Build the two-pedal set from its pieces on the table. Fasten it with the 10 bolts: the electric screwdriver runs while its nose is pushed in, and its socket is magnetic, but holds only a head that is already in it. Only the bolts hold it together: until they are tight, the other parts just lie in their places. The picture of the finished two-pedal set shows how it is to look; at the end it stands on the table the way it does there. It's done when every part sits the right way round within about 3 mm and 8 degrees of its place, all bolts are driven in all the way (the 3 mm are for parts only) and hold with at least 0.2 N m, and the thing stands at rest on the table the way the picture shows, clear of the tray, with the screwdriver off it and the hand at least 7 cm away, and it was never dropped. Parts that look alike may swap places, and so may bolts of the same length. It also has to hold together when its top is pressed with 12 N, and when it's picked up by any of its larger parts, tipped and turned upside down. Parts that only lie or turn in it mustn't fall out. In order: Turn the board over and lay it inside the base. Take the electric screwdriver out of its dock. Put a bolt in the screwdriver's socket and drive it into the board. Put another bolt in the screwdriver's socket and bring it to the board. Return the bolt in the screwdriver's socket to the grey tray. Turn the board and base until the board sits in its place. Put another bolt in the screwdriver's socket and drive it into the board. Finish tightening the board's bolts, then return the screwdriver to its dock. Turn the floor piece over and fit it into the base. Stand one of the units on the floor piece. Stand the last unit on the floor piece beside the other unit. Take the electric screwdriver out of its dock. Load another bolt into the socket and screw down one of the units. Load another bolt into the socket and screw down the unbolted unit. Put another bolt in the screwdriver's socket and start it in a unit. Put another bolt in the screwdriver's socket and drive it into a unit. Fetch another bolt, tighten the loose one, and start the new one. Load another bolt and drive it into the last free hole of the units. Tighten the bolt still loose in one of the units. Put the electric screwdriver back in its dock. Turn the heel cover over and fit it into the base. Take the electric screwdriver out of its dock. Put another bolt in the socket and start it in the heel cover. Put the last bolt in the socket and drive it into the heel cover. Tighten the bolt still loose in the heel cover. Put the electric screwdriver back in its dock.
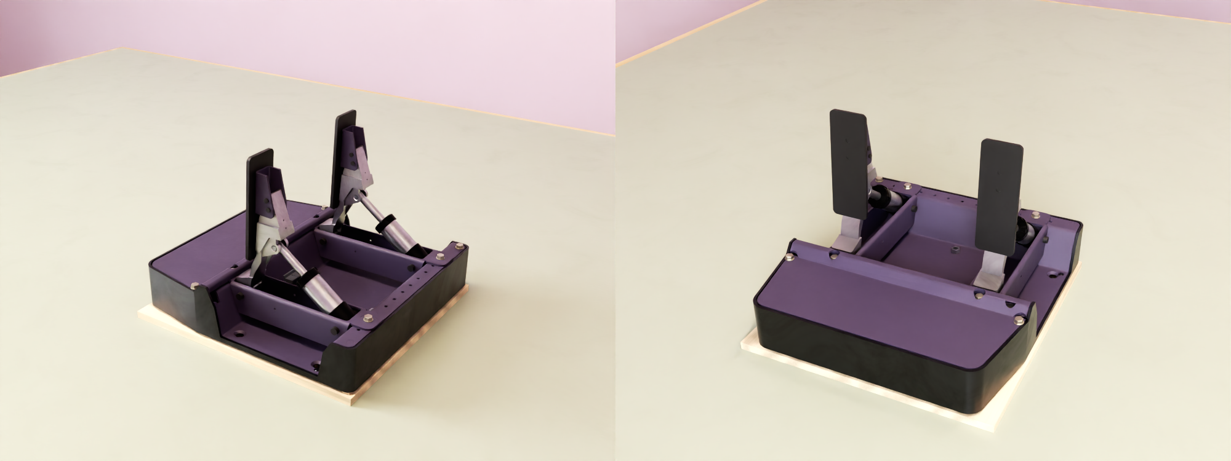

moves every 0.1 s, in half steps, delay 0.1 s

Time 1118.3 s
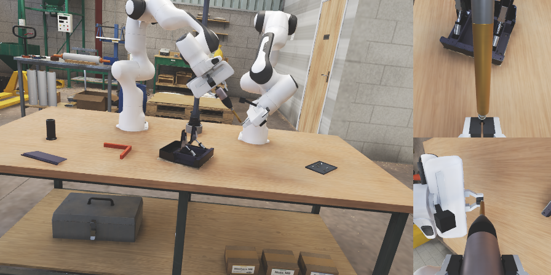C517 R518555585566575498425566501037e416472667 L546588584436577501502500600002e581469671

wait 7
R500500500
hold
R502500499
R502500499
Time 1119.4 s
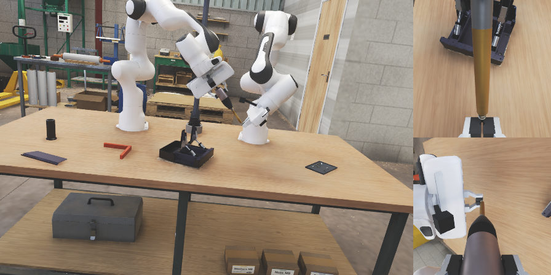C517 R518555585566575498425566501037e416472667 L546588584436577501502500600002e581469672

R503502501
R503502501
R503502501
R502502499
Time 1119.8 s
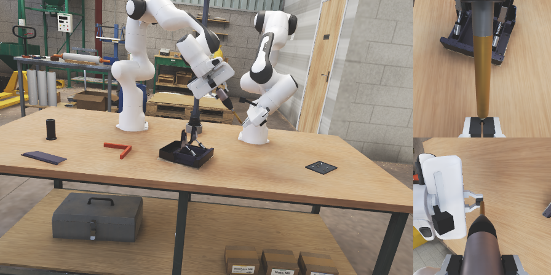C517 R519556585566575498425566501037e416472666 L546588584436577501502500600002e581469672

R504502499
R504504499
R504506501
R506508500
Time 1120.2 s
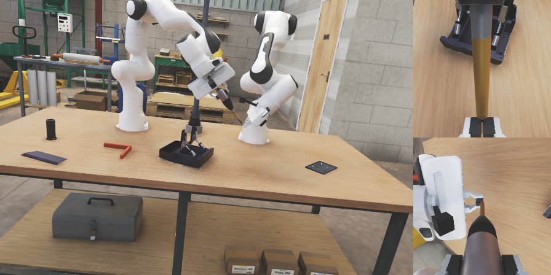C517 R519556585566575499425566501037e417472666 L546588584436577501502500600002e581469671

hold
R507506502
hold
R506506500
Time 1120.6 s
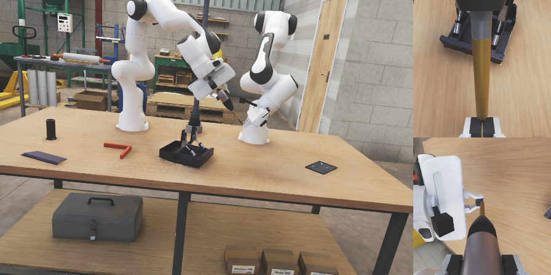C517 R520557585566575499425566502037e417473666 L547588584436577501502500600002e581469671

hold
R506504500
hold
R505504502
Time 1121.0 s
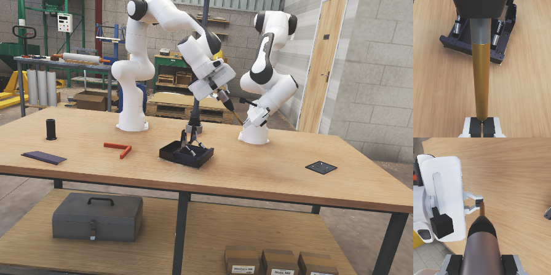C517 R520558585566575499425566501037e418473665 L547588584436577501502500600002e581469671

R501502504499500498500
R501498502 L496496499
R501498502
R503498501
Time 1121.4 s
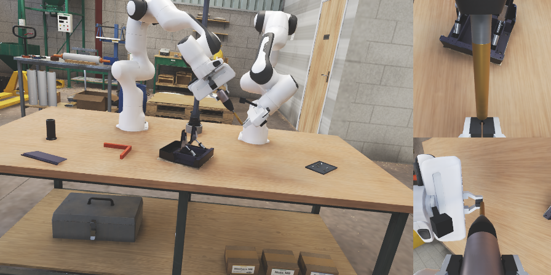C517 R520557585566575498425566501037e417473665 L547588584436577502502500600002e581469671

R503498501
hold
R503498501
hold
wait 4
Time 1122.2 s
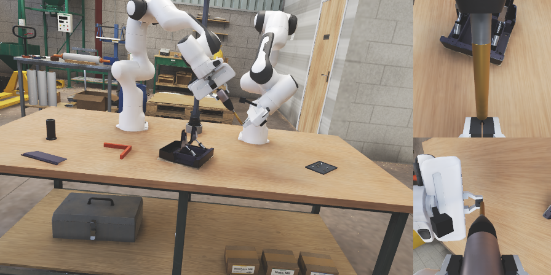C517 R520557585566576498424566501037e417472666 L546588584436577501502500600001e581469671

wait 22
L497500499500500500515
L497500499500500500510
hold
hold
L498500501
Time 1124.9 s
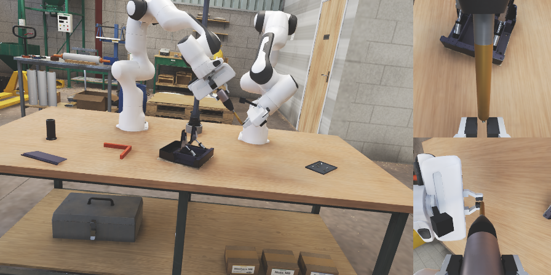C517 R520557585566575498425566501037e417473666 L546588584436577501502500600012e581469671

hold
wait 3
L504502499
R498496501 L508506499
R496494501 L515512499
